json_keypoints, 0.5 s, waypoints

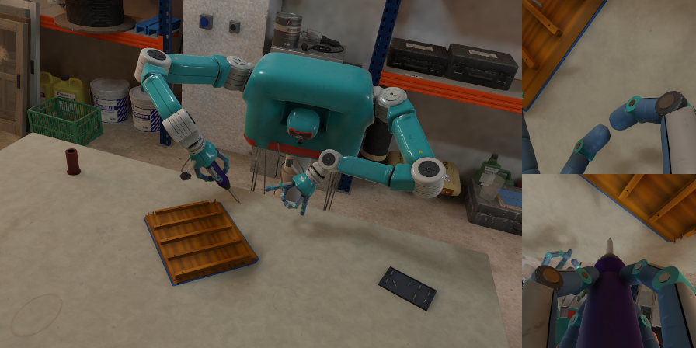R 435 -205 219, -37 42 -83, -85 -51 12, 29, tips 0 -20 123, 21 0 123, 0 22 122, -21 0 122. L 314 -7 79, 26 -58 -77, -87 -48 7, 6, tips 0 10 109, 93 0 111, 0 -9 108, -95 0 110. Base. Camera 1486 69 915, -84 -12 -53, -21 97 12
{"right": {"points": [479.7, -256.2, 317.9, 456.3, -192.8, 215.8, 414.7, -218.0, 221.4], "thumb": [0.0, -20.4, 122.5], "index": [21.2, 0.0, 122.5], "middle": [0.0, 21.9, 121.9], "ring": [-21.0, 0.0, 122.3]}, "left": {"points": [282.3, 62.8, 171.2, 302.4, -13.5, 79.8, 324.7, -1.2, 78.1], "thumb": [0.0, 10.3, 109.0], "index": [93.3, 0.0, 111.0], "middle": [0.0, -8.6, 108.3], "ring": [-94.6, 0.0, 109.8]}, "base": [0.0, 0.0, 0.000]}

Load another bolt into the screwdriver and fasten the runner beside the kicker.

{"right": {"points": [440.7, -341.5, 336.8, 439.1, -314.3, 218.7, 408.0, -328.0, 220.9], "thumb": [1.0, 4.0, 108.1], "index": [-13.8, -6.0, 97.5], "middle": [5.0, -6.1, 104.9], "ring": [9.0, -7.0, 104.3]}, "left": {"points": [314.5, 115.2, 220.1, 338.0, 43.5, 125.7, 347.7, 67.8, 114.0], "thumb": [0.0, 11.0, 110.9], "index": [96.3, 0.0, 108.5], "middle": [0.0, -11.2, 111.0], "ring": [-95.8, 0.0, 107.9]}, "base": [0.3, 0.0, 0.000]}
